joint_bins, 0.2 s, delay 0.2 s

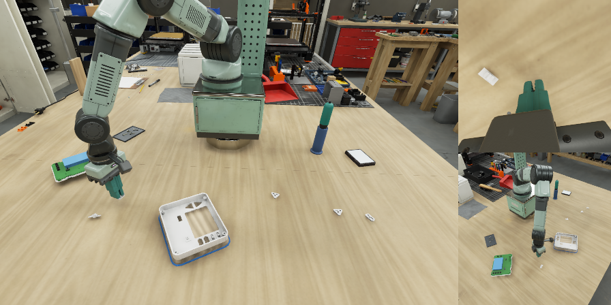R joints 23 58 -16 100 33 26 48, 398 -311 40, 0 1 -100, -94 35 0, 4. Camera 887 24 534, -82 -2 -57, -4 100 2

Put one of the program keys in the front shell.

121 119 126 132 124 132 128 9
